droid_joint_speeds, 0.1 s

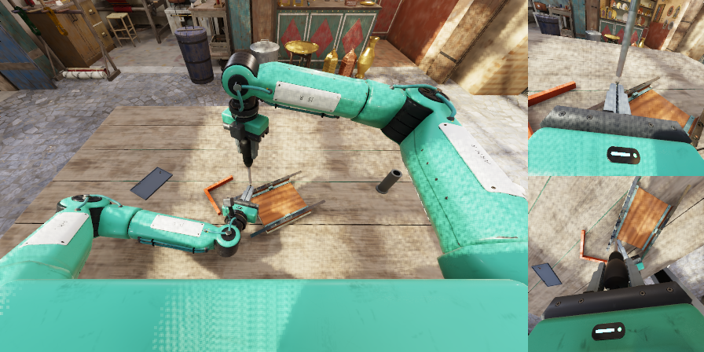R joints 89 12 -80 98 -89 99 116, 516 49 269, -2 1 -100, -50 -86 0, 37. L joints 52 35 -106 123 -39 -81 -80, 502 52 87, 95 -25 -18, -26 -97 0, 2. Torso joints 625. Base. Head 0 52. Camera 131 1 649, 61 0 -79, 0 -100 0

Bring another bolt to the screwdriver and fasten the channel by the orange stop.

[0.00, 0.00, 0.00, 0.00, 0.00, 0.00, 0.00, 0.75, 0.02, 0.01, 0.02, 0.03, 0.03, 0.00, -0.02, 1.00, 0.000, 0.000, 0.000, 0.00, 0.00, 0.00]
